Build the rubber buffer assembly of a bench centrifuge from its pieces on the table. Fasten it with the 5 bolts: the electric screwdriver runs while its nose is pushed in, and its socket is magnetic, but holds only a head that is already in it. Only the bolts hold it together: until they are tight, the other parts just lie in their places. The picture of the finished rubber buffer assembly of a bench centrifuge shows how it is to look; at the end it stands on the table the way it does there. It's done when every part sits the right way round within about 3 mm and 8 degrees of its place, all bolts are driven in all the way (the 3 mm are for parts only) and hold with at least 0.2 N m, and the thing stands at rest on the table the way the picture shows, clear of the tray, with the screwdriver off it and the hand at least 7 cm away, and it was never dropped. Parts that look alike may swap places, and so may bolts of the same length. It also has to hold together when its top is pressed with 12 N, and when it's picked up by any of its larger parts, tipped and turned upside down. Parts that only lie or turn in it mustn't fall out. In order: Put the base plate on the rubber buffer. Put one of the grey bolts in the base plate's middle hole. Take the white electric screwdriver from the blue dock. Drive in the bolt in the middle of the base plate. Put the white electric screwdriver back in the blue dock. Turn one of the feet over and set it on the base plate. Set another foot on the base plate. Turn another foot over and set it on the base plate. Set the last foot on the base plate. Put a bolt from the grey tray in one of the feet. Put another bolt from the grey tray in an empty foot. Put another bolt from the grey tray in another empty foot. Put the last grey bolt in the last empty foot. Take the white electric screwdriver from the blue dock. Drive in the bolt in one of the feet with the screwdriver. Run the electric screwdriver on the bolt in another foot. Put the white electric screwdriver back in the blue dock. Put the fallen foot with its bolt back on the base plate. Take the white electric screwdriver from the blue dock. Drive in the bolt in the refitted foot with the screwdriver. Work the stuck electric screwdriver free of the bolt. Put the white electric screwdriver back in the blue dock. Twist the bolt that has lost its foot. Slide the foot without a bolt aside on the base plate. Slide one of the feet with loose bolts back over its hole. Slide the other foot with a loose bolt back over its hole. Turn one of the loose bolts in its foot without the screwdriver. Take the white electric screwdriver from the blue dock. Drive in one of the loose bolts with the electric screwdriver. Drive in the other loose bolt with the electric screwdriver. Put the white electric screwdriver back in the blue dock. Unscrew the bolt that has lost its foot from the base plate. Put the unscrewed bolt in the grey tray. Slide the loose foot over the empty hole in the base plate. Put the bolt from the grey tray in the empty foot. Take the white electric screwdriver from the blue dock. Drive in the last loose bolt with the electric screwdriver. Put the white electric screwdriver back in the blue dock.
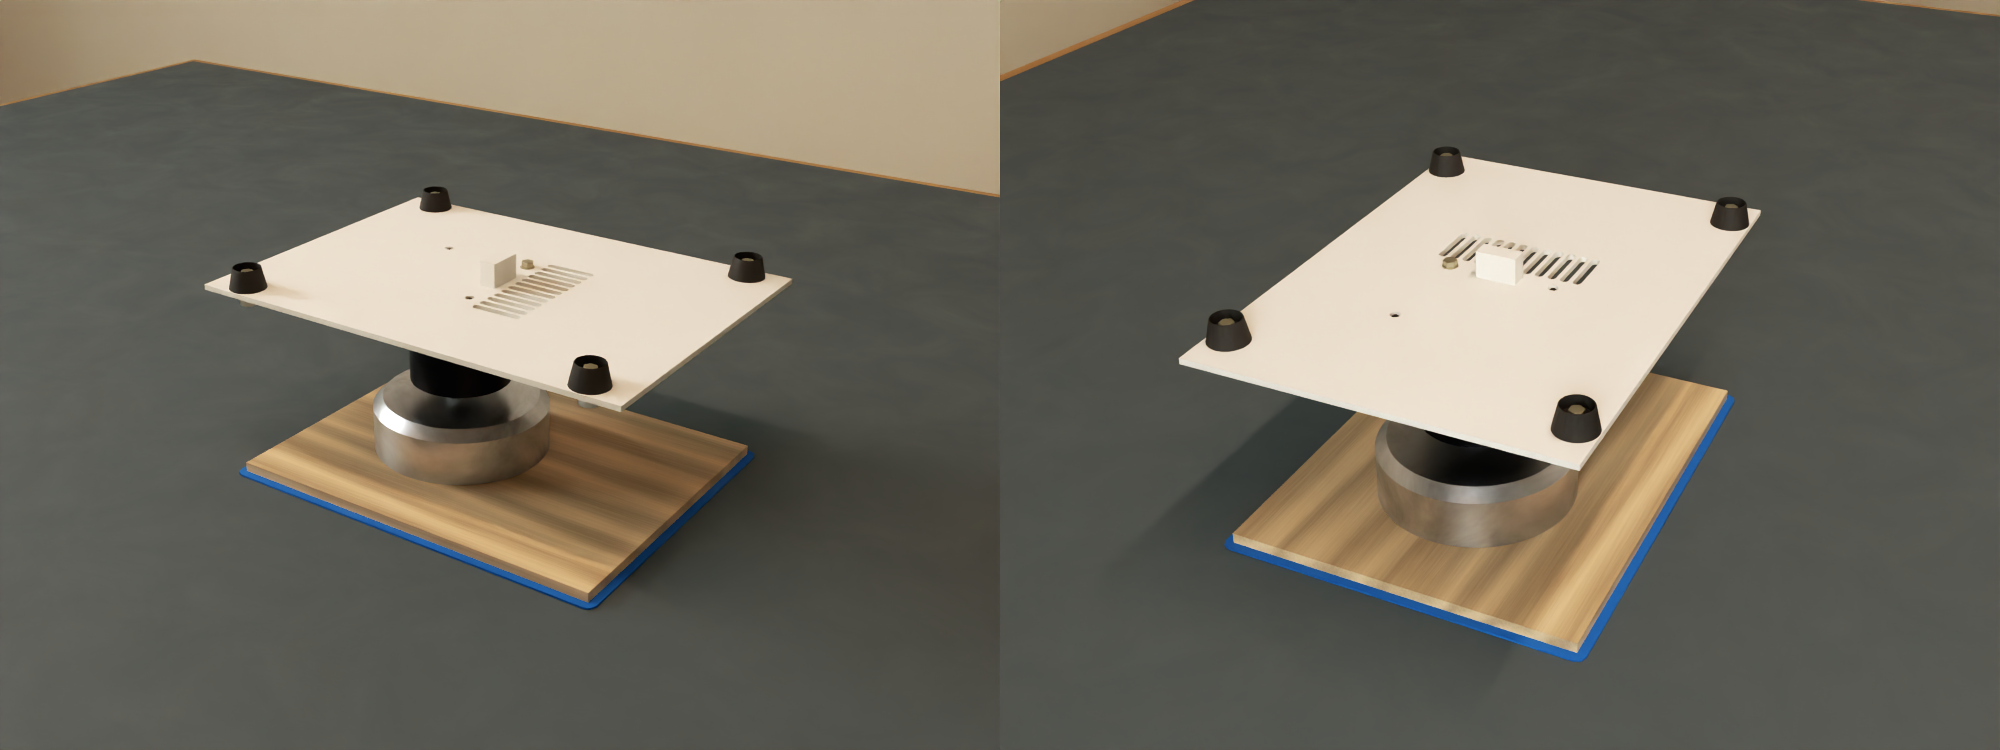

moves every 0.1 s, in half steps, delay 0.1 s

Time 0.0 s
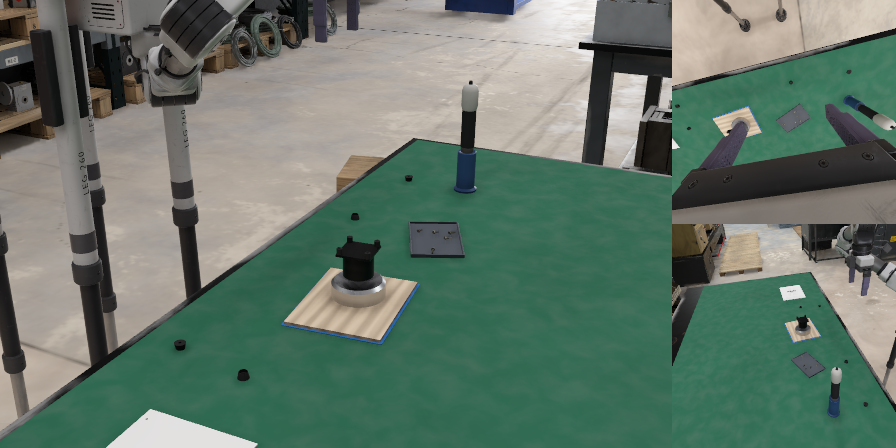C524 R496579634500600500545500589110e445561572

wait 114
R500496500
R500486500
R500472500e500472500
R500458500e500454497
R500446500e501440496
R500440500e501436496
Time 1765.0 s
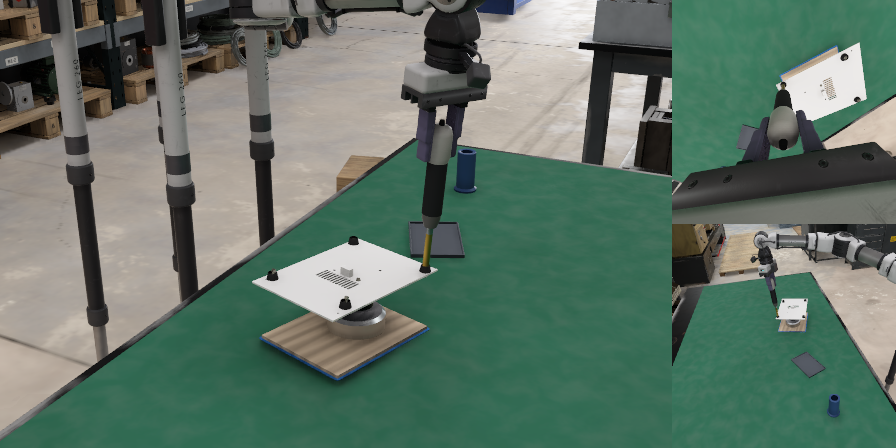C524 R531601531492600506416497446034e467554585

hold
hold
hold
hold
R505510494
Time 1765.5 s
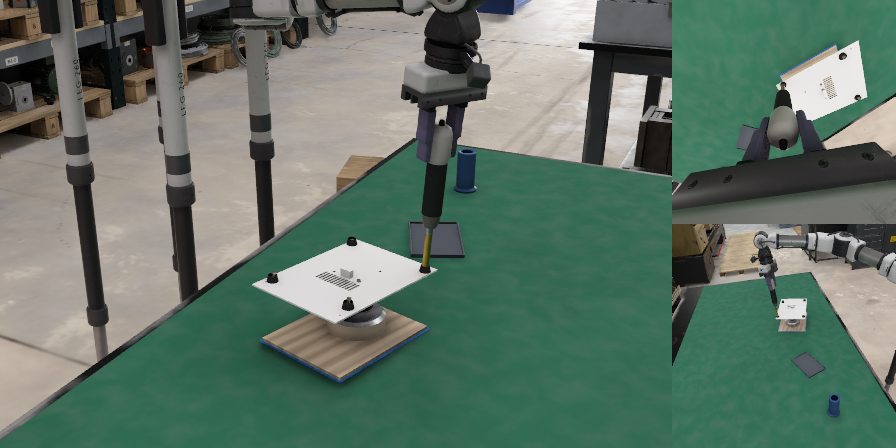C524 R531601531492600506416497445034e467554585

R503514492493498502500
R505516494
R503516492494500501500
R503520492
R503524490496500502500
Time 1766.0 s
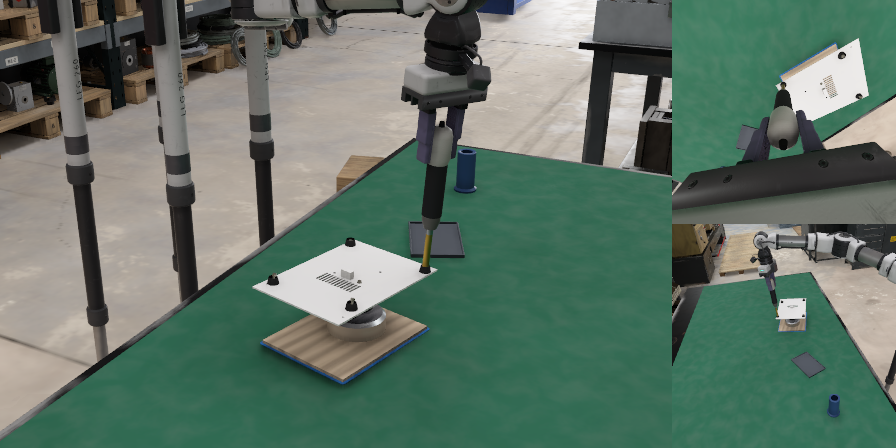C524 R531601531492600506416497446034e468555585

R504528491
R504530491496498502500
R505532494
hold
hold
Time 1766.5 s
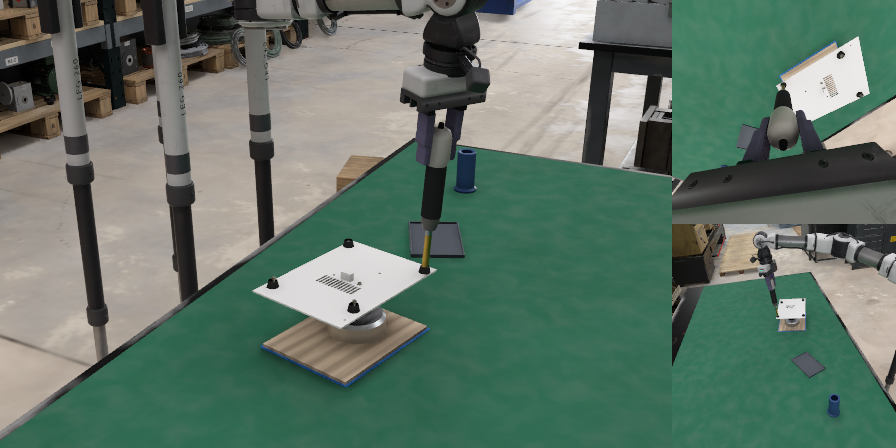C524 R531602530493599507416498445033e469555585

hold
hold
hold
hold
hold
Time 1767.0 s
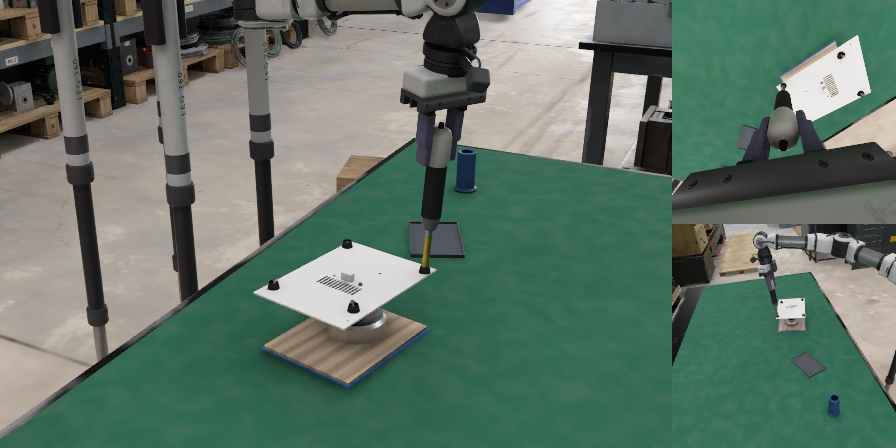C524 R531602530493599507416498445033e469555585

hold
hold
hold
hold
hold
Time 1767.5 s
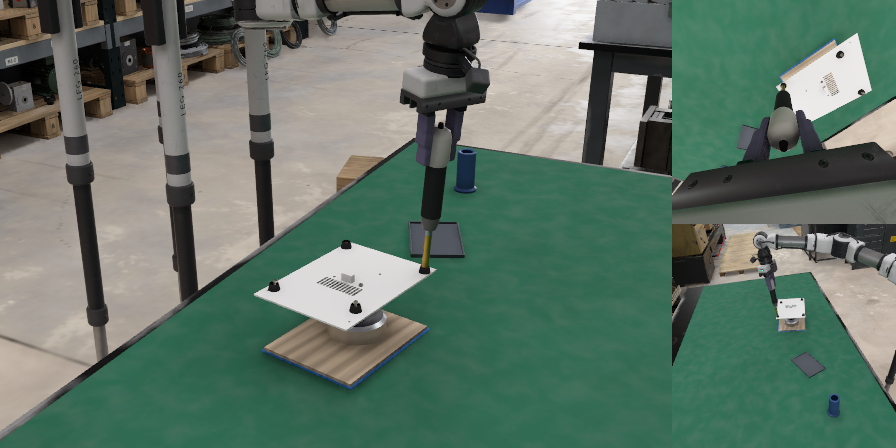C524 R531602530493599507416498445034e469555585

R504528498494500501500
R502528501494500501500
R499528502494500498500
R497528500494498498500
R497528500496498499500
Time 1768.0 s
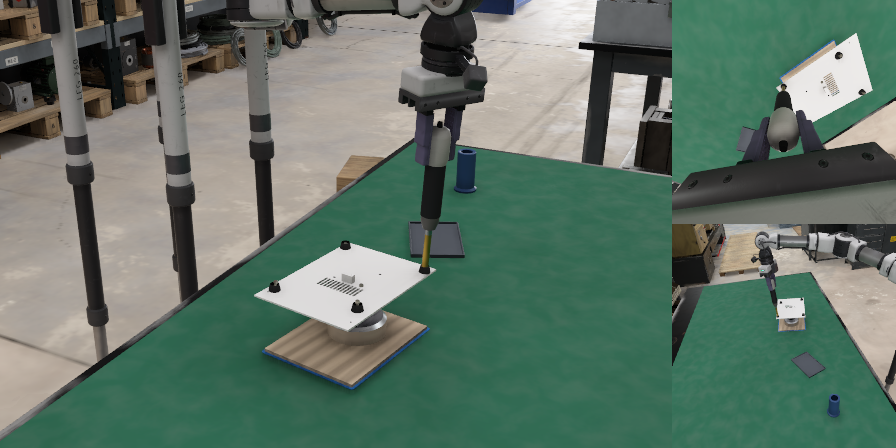C524 R530602531495600504416498445034e465555585

R497526500496500499500
hold
hold
hold
hold
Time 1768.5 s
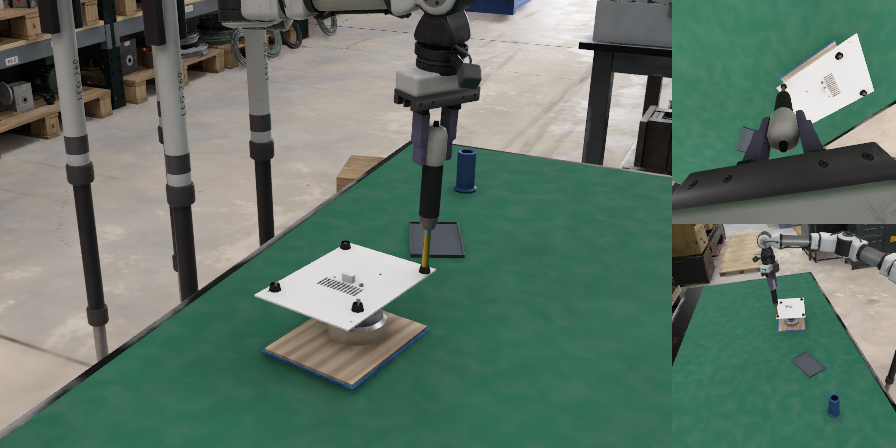C524 R530602531496600504416499445034e463555585

hold
hold
hold
hold
hold
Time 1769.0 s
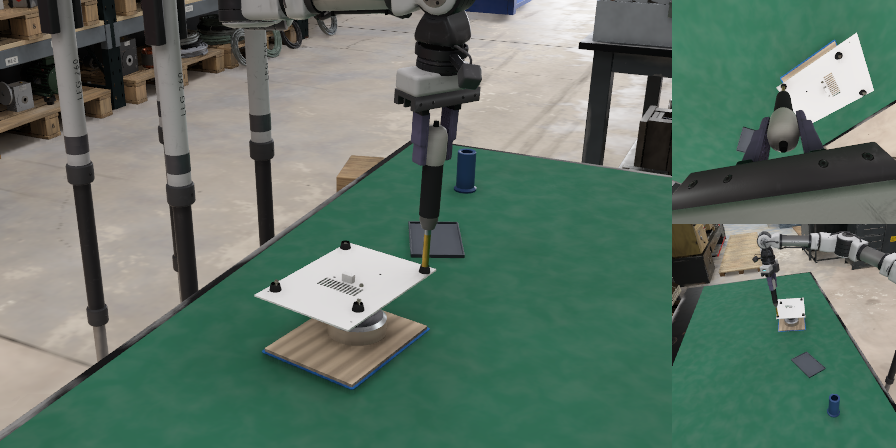C524 R530602531496600504416499445033e463555585

R501526498
R500530500494498501500
R497530500
R497532500494500498500
R497534500
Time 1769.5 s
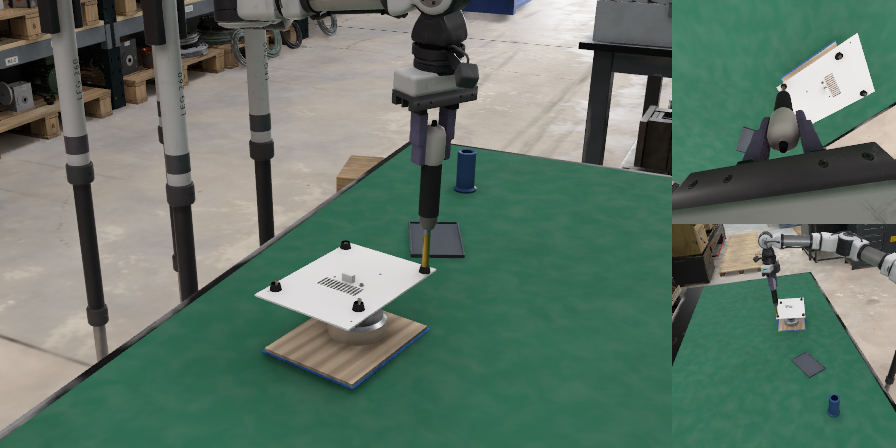C524 R529602531498600503416500445034e460555585

R497536500493500500500
R499538502493500500500
hold
hold
R502536497
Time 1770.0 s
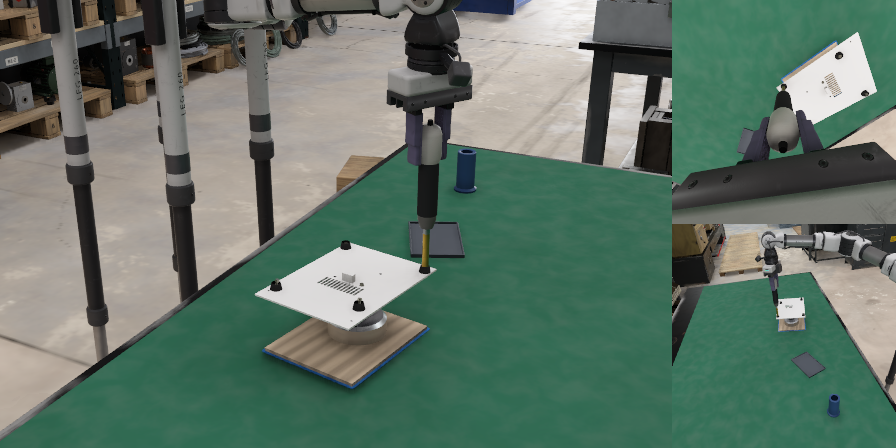C524 R528602532500600502416501446033e458555585

hold
hold
hold
hold
hold
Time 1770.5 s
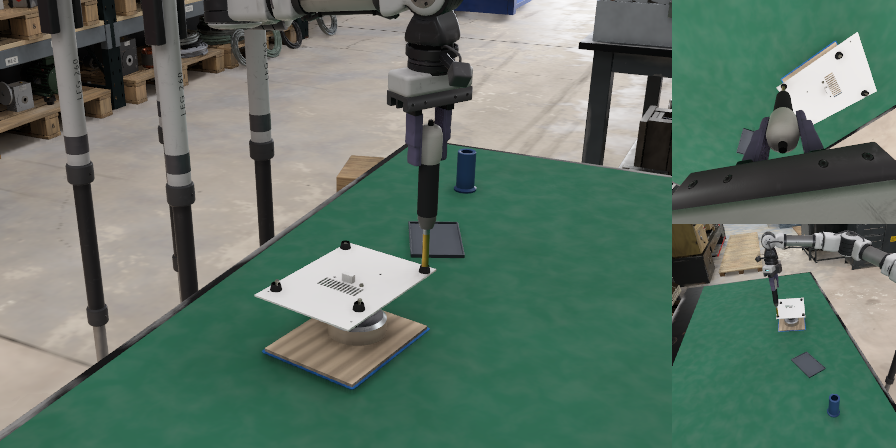C524 R528603532500600502416501446034e457555585

hold
hold
R501536498494498501500
R498538499493498500500
R497538500494500498500
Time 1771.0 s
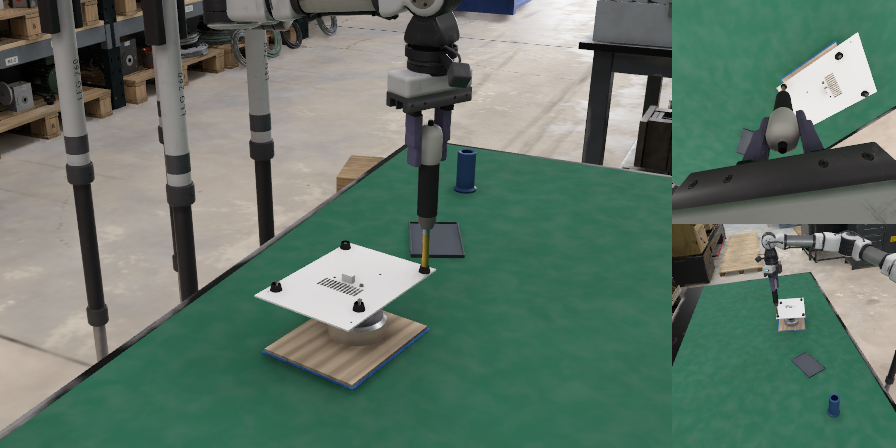C524 R528603532500600500417501445034e456556585

R497540500494500498500
R497542500494500498500
R499544502
R501542498494500501500
hold
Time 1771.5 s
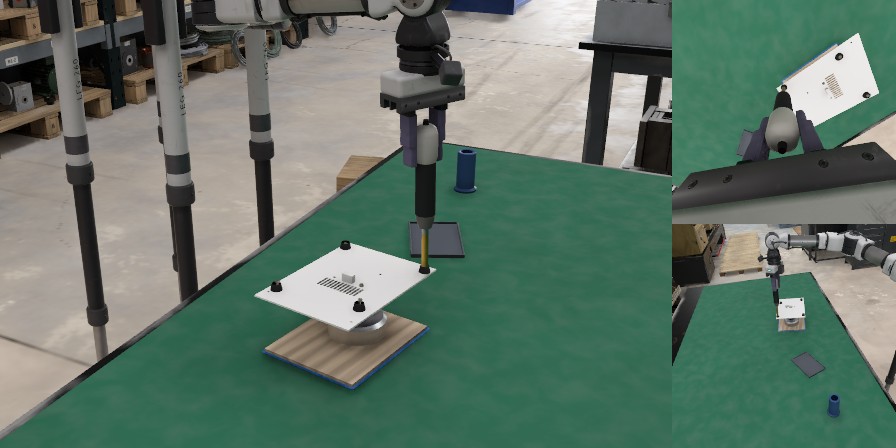C524 R527603533503600499416502445034e452556585

R502542497
hold
hold
hold
hold
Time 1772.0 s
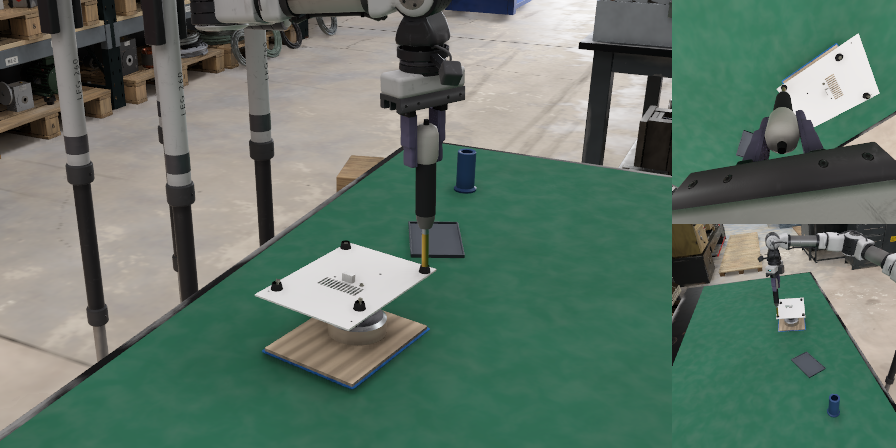C524 R527604533504600499416502445033e452556585

R501542498
R501540498
hold
hold
hold
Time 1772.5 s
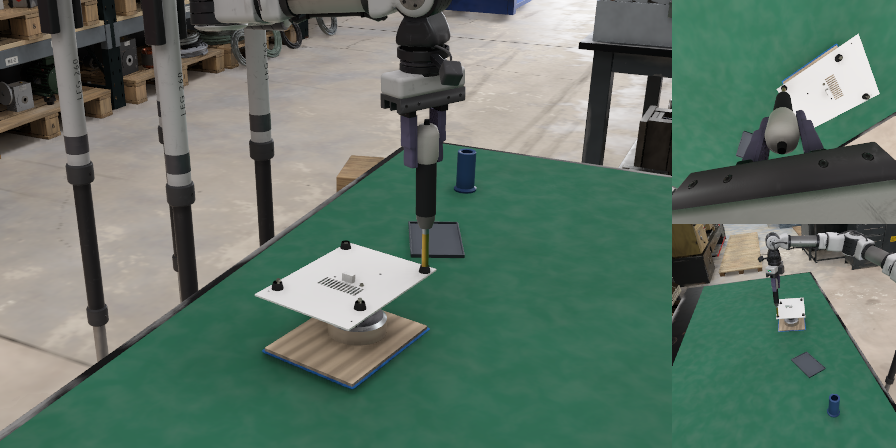C524 R527604533503600497416501445034e452556585

hold
hold
hold
hold
hold
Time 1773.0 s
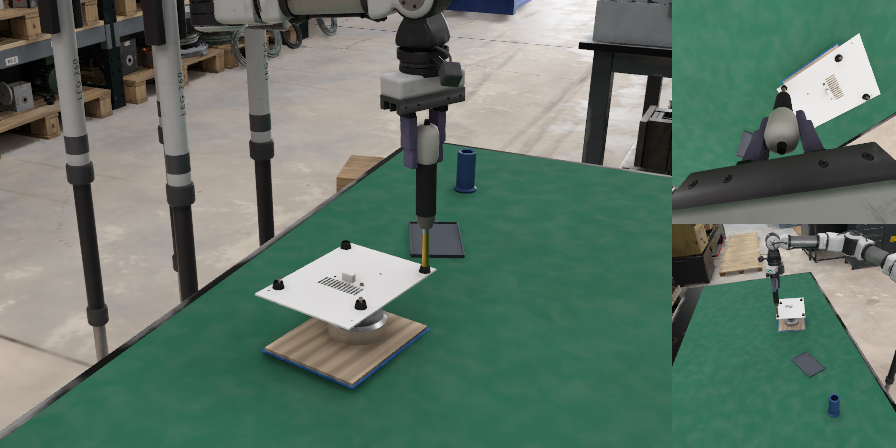C524 R527604533504600498416502445034e452556585

hold
hold
hold
hold
hold
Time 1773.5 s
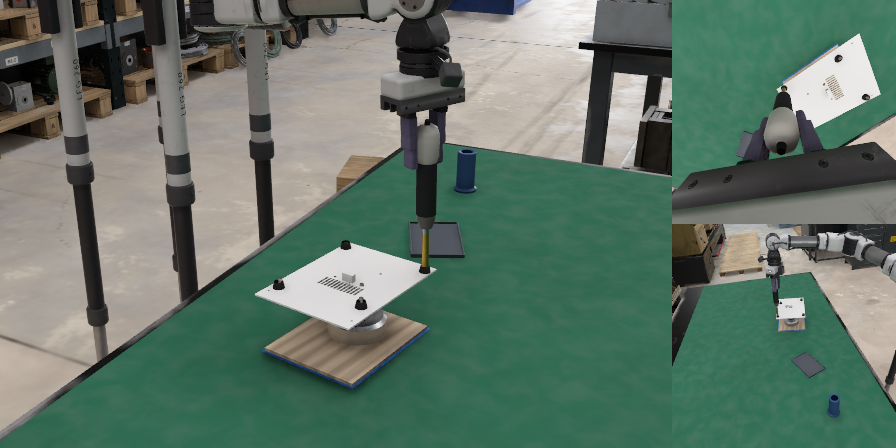C524 R527604533503600498416502445034e452556585

R501534498
hold
hold
hold
hold
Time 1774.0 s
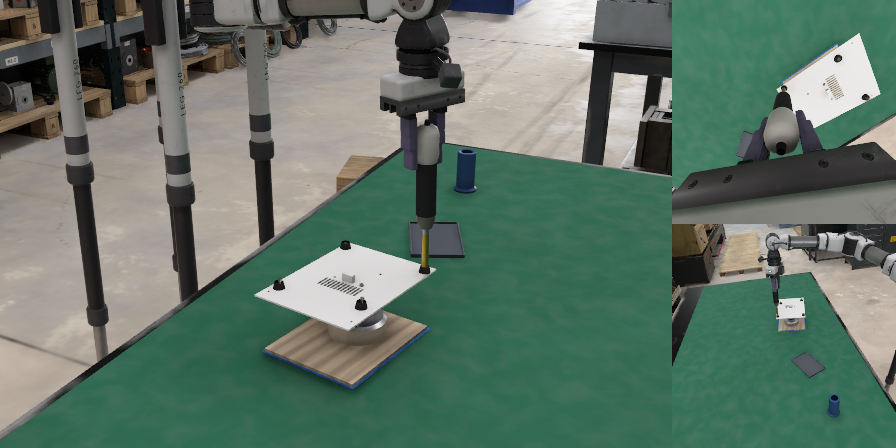C524 R527604533504600498416502445034e452557585

R503536500
R501532498
R501532498
hold
hold
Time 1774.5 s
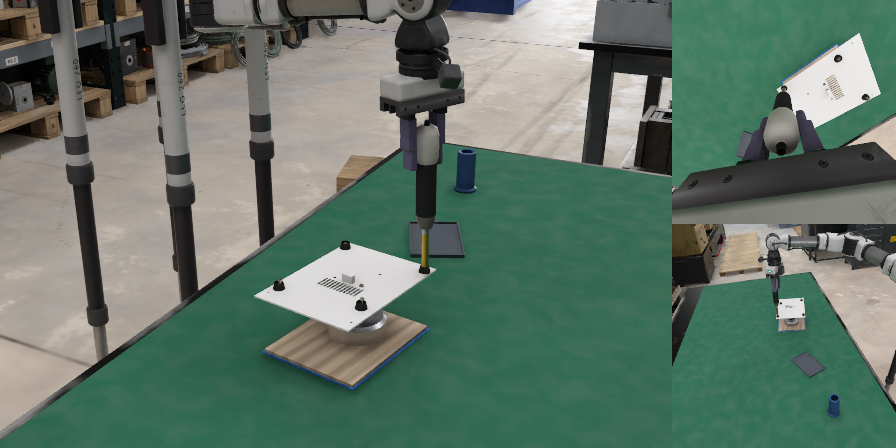C524 R527605533504600498416502445034e452557585

hold
hold
hold
hold
hold
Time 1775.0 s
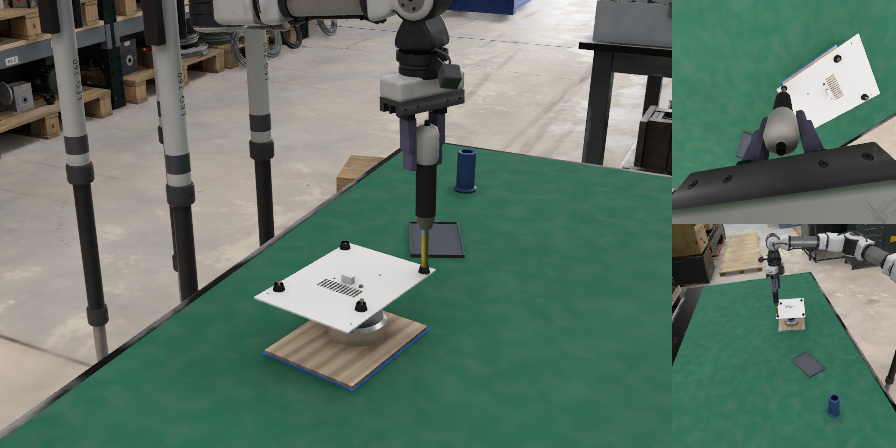C524 R527605533504600498416502445034e452557585

hold
hold
hold
hold
hold
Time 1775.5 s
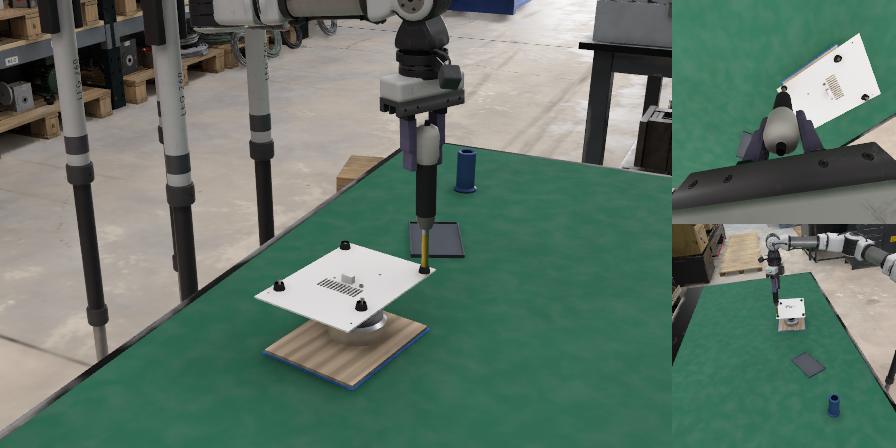C524 R527605533504600498416502445034e452557585

hold
hold
hold
hold
hold
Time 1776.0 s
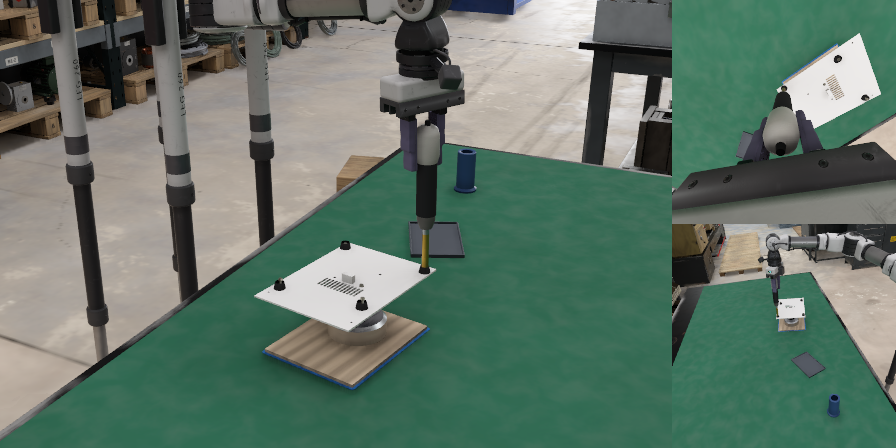C524 R527605533504600498416502445034e452557585

hold
hold
hold
R503528500
R502526497500500503500
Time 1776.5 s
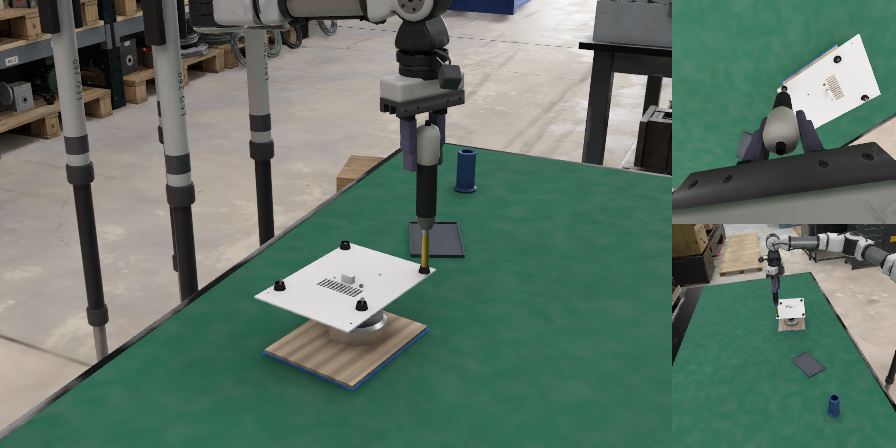C524 R527605533504600498416502445034e452557585

R502522494502500504500
R500516493505498504500
R502512494505498504500
R502512494503498502500
R502506494503498502500
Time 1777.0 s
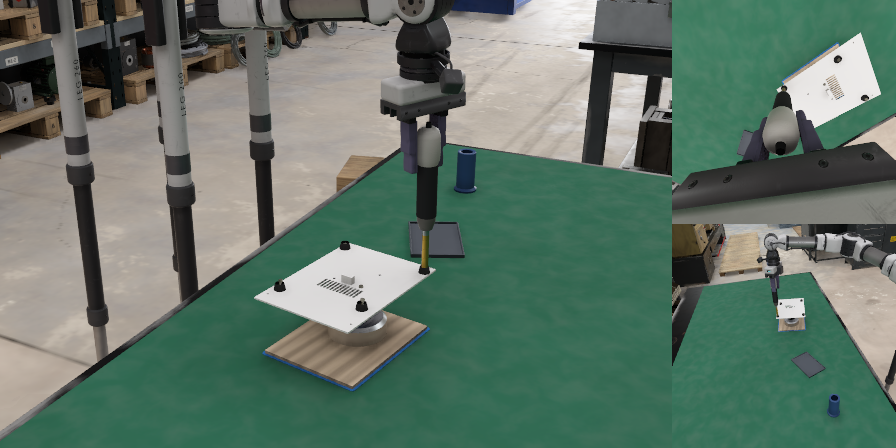C524 R527605531503600502416503445033e454557585

hold
hold
hold
R500508500499500502500
hold
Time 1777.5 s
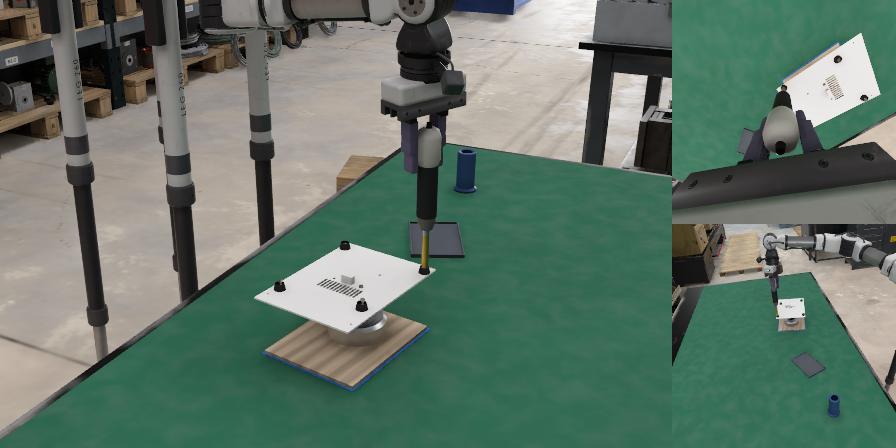C524 R527605531503600503417505445034e455557585

R501510498
hold
hold
hold
hold
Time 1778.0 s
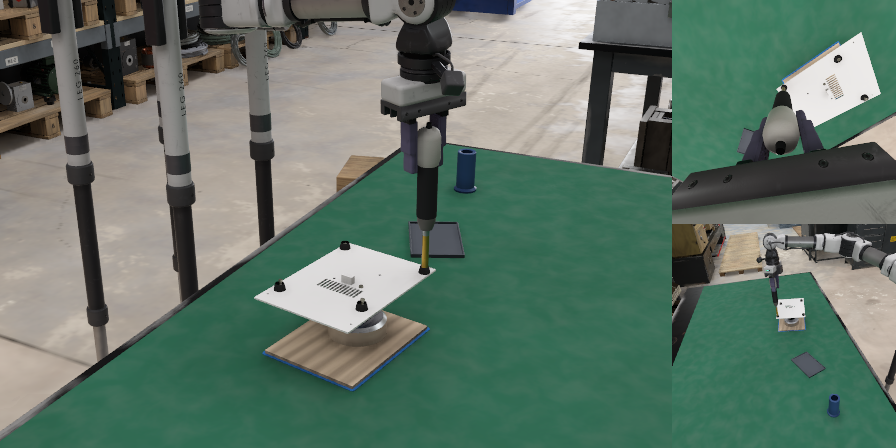C524 R527605531503600503417504445034e455557585

hold
hold
R502508497499500502500
R502506494502500501500
hold
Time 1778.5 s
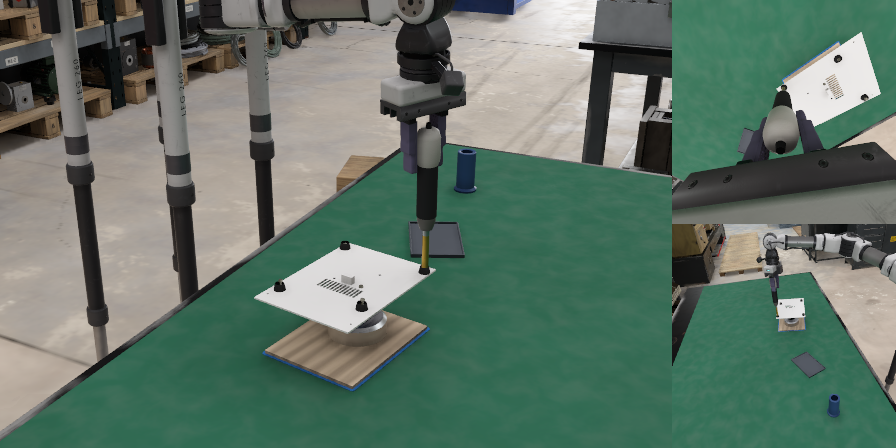C524 R527604530503600505416506445034e456557585

hold
R502506497499500502500
R504506495502500501500
R504506495
hold
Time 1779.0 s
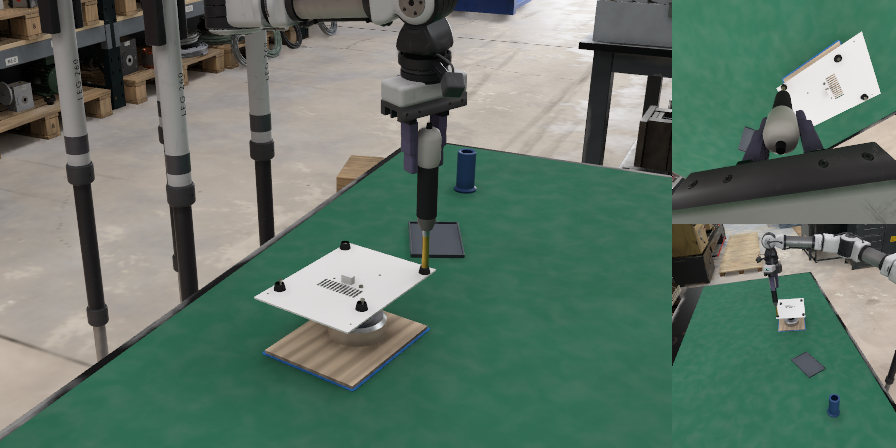C524 R527604530503600506416506445033e458557585

hold
hold
hold
hold
hold
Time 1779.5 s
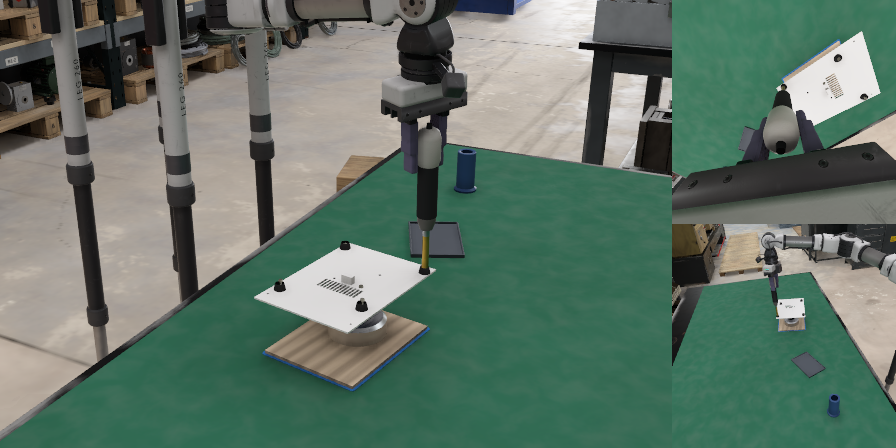C524 R527604530503600507416506445033e458557585

hold
hold
R502510497498500499540
R503510500497500500540
R503508500497498500540
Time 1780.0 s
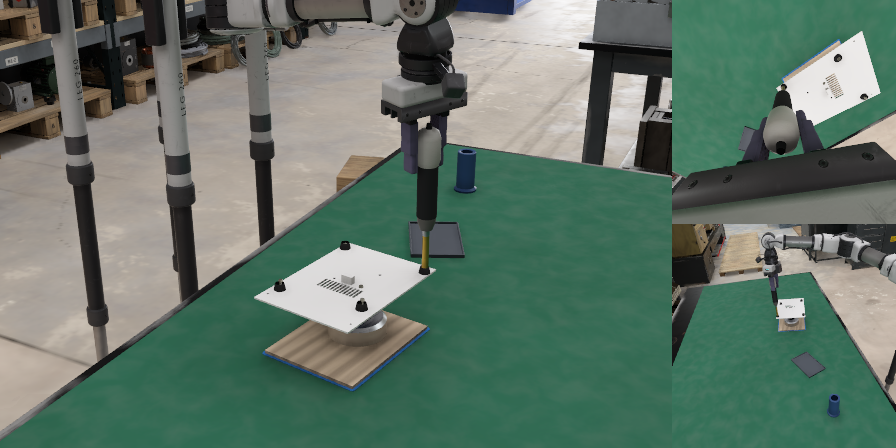C524 R527604530503600506416506445036e458557585

R502506497498498499540
R500500497498500499533
hold
hold
hold
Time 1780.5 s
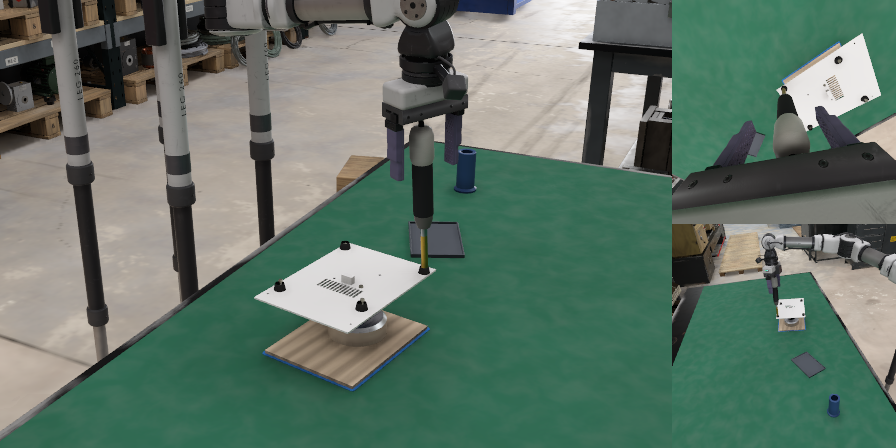C524 R527605529503600505417505445084e457557585

hold
hold
hold
hold
hold
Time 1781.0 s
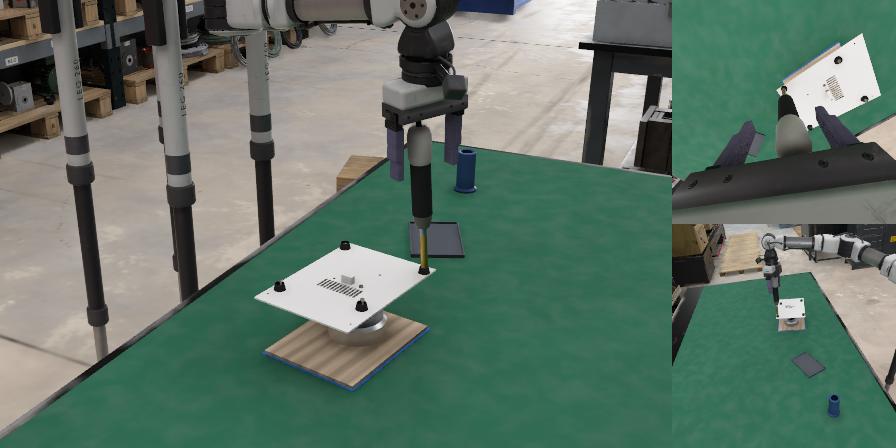C524 R527605529503600505417505445084e457557585

hold
hold
hold
hold
hold
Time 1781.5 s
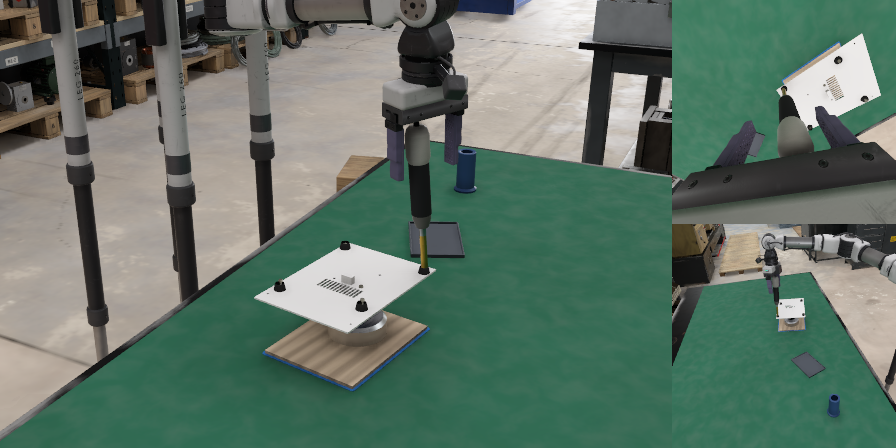C524 R527605529503600505417505445084e457557585

hold
hold
hold
hold
hold
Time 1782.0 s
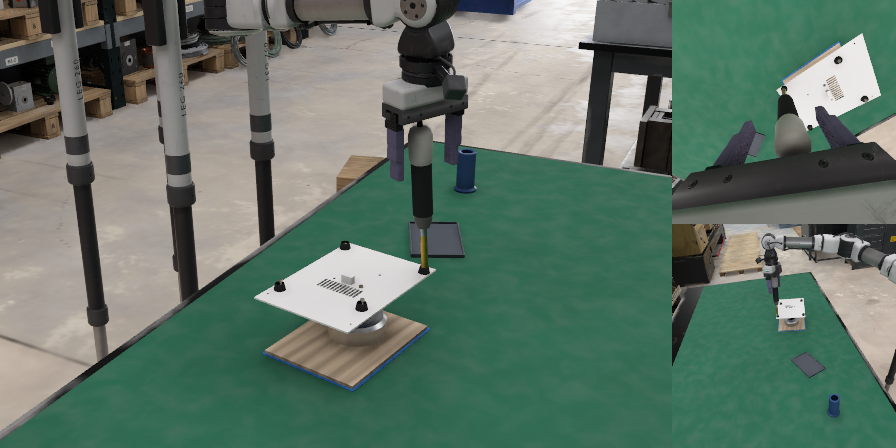C524 R527605529503600505417505445084e457557585

hold
hold
hold
hold
hold
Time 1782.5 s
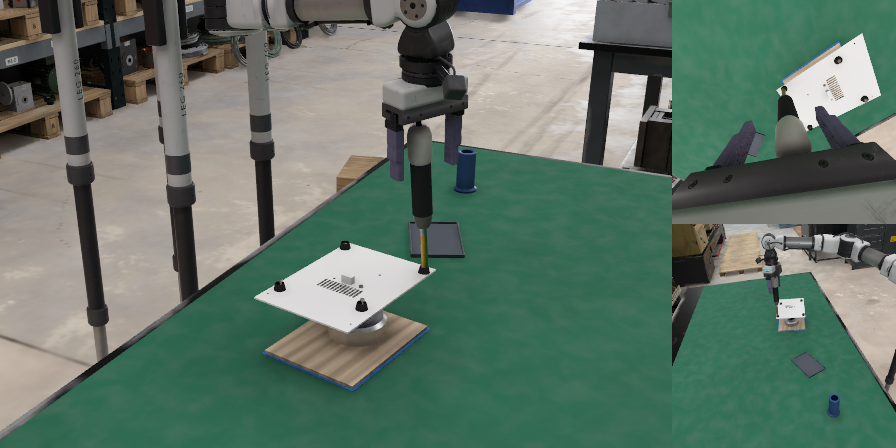C524 R527605529503600505417505445084e457557585

hold
hold
hold
hold
hold
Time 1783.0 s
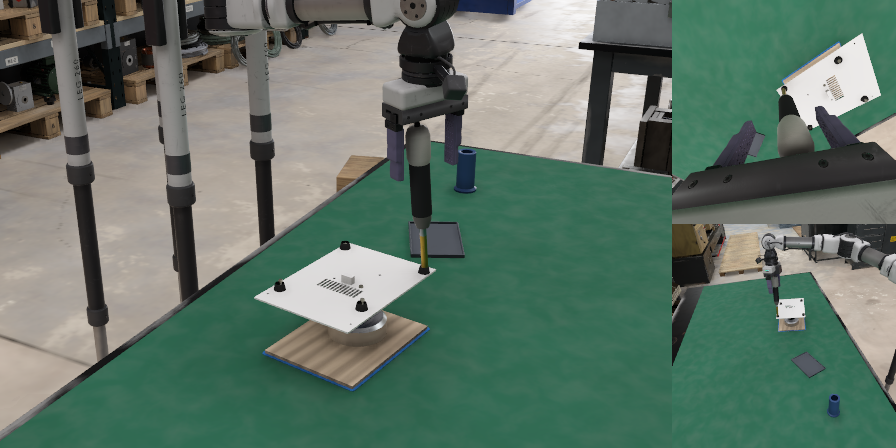C524 R527605529503600505417505445084e457557585

hold
hold
hold
hold
hold
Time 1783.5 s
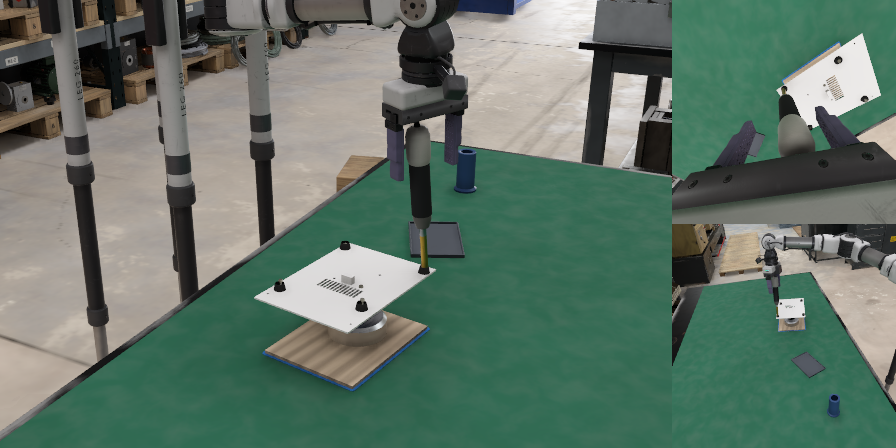C524 R527605529503600505417505445084e457557585

hold
hold
hold
hold
hold
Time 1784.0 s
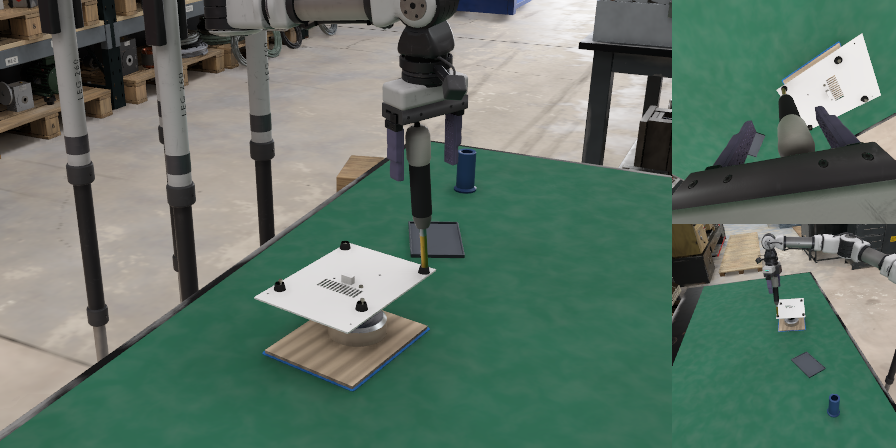C524 R527605529503600505417505445084e457557585

hold
hold
hold
hold
hold
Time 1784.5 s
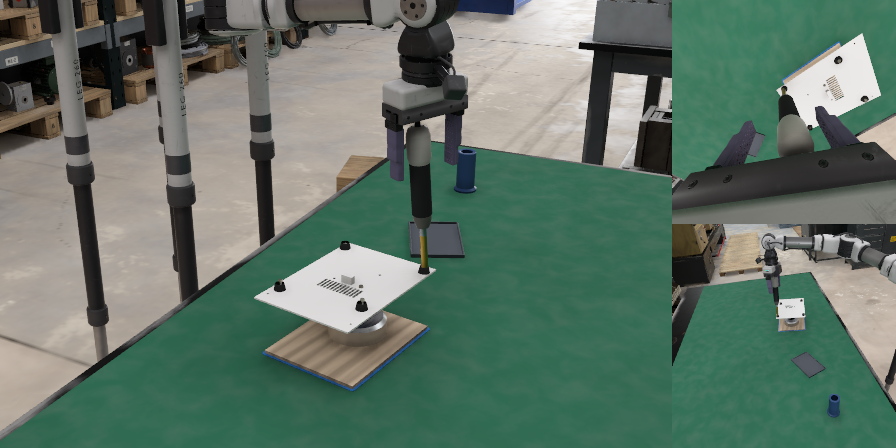C524 R527605529503600505417505445084e457557585

hold
hold
hold
hold
hold
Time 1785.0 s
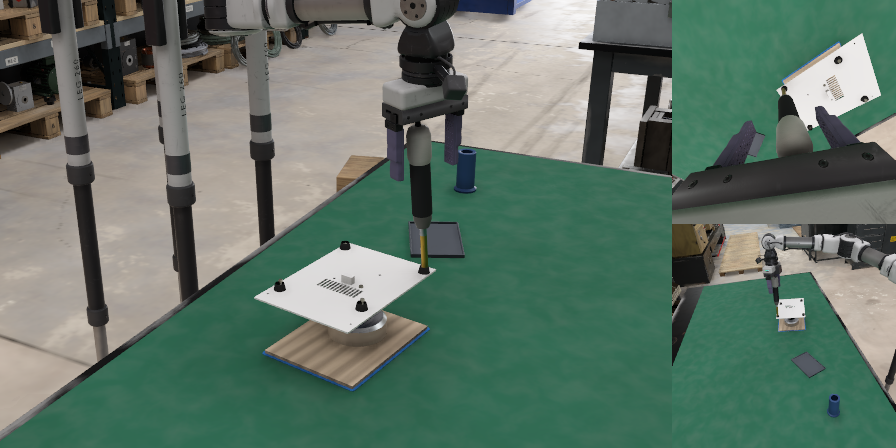C524 R527605529503600505417505445084e457557585

hold
hold
hold
hold
hold
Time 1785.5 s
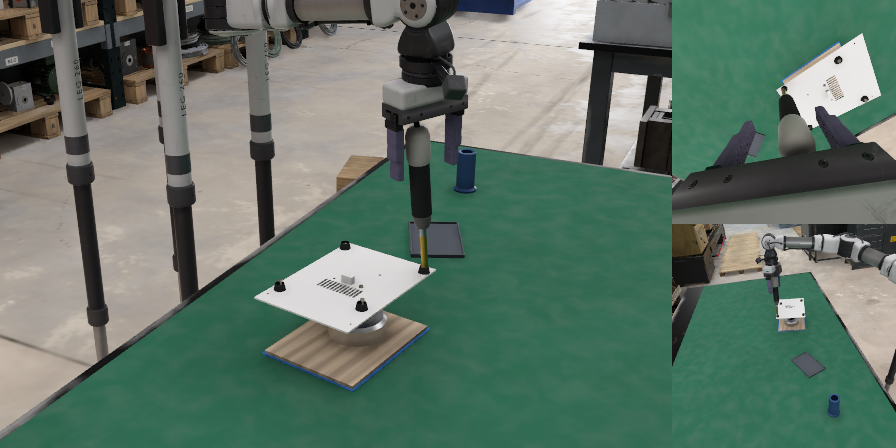C524 R527605529503600505417505445084e457557585

hold
hold
hold
hold
hold
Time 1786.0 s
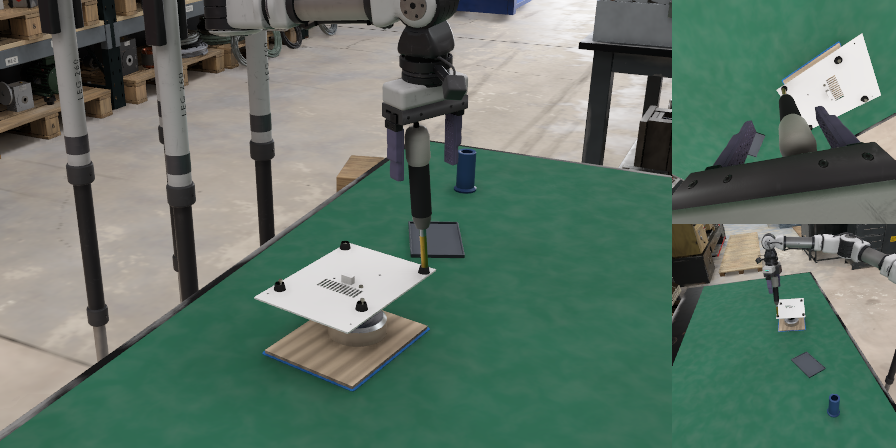C524 R527605529503600505417505445084e457557585

hold
hold
hold
hold
hold
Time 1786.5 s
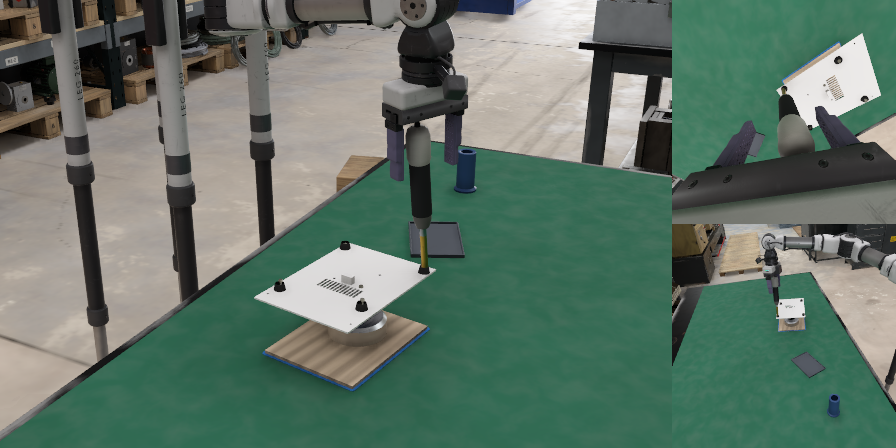C524 R527605529503600505417505445084e457557585

hold
hold
hold
hold
hold
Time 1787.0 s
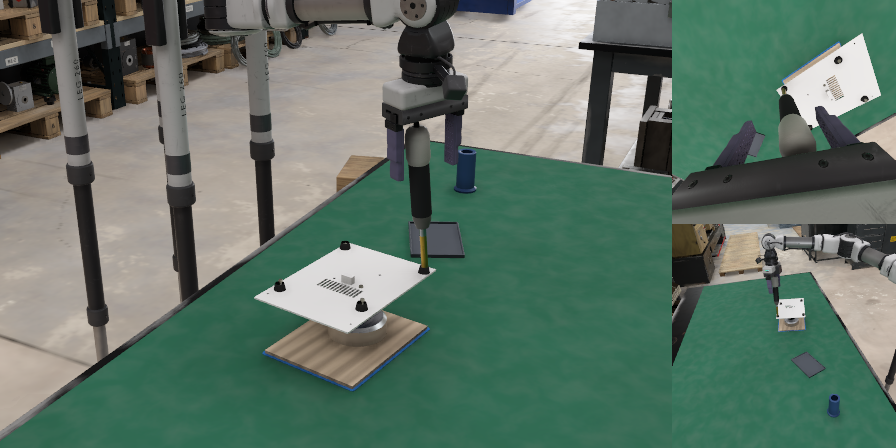C524 R527605529503600505417505445084e457557585

hold
hold
hold
hold
hold
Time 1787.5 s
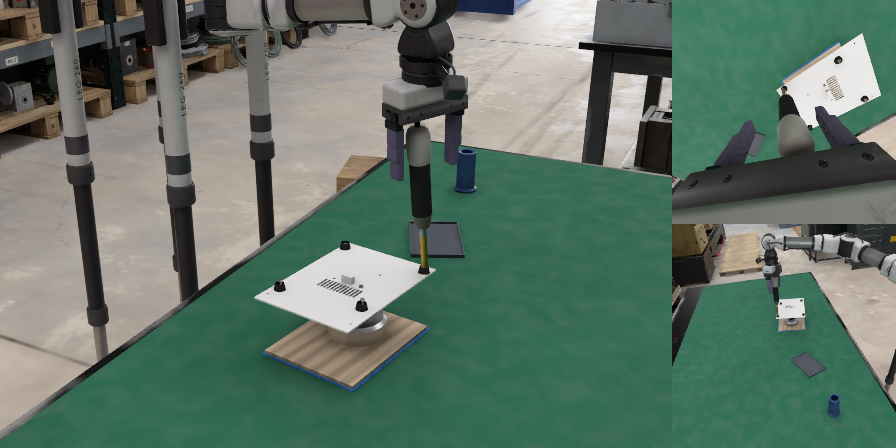C524 R527605529503600505417505445084e457557585

hold
hold
hold
hold
hold
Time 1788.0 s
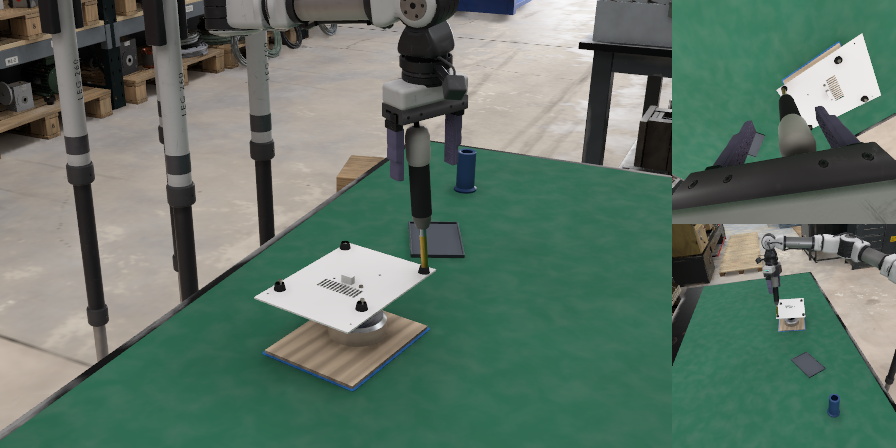C524 R527605529503600505417505445084e457557585

hold
hold
hold
hold
hold
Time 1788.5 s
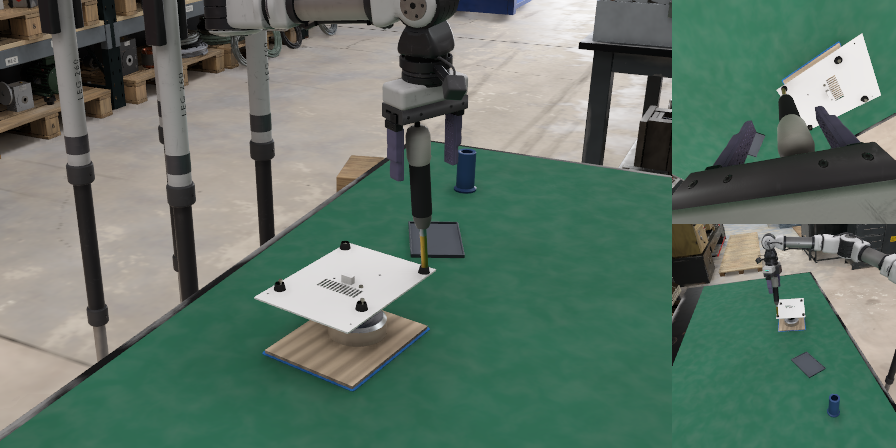C524 R527605529503600505417505445084e457557585

hold
hold
hold
hold
hold
